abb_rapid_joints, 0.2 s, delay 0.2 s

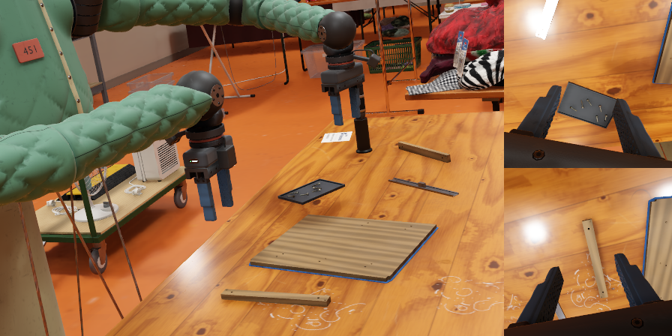R joints 67 47 -84 127 -110 91 -100, 575 -132 186, 0 0 -100, 3 100 0, 60. L joints 64 70 -75 114 78 -84 23, 665 424 199, 0 0 -100, -35 -94 0, 60. Torso joints 766. Camera 1190 -1274 635, -41 87 -29, 91 38 -15
T_ROB_R: MoveAbsJ [66.9,47.4,-83.8,127.0,-109.5,90.5,-99.8], vmax, fine, tool0;
T_ROB_R: g_MoveTo 59.6;
T_ROB_L: MoveAbsJ [63.8,69.8,-75.0,113.7,78.0,-84.4,22.9], vmax, fine, tool0;
T_ROB_L: g_MoveTo 59.9;
Set_torso [766.4];

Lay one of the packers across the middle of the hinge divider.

T_ROB_R: MoveAbsJ [64.7,47.5,-85.3,126.9,-112.6,88.8,-99.5], vmax, fine, tool0;
T_ROB_L: MoveAbsJ [63.2,67.8,-76.2,104.1,77.3,-81.2,6.0], vmax, fine, tool0;
Set_torso [768.7];
